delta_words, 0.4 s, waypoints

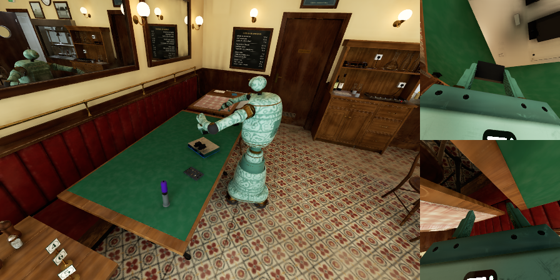R 194 888 2289, -50 71 49, -70 0 -72, 71. L -8 856 1565, 21 91 36, -96 25 -7, 57. Base. Camera 996, 2 52 86, 100 -4 0

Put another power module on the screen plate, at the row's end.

R right 0 L right 5 up 7 near 69 tipnear 23 ccw 8 tipright 9 close 10 B500500500
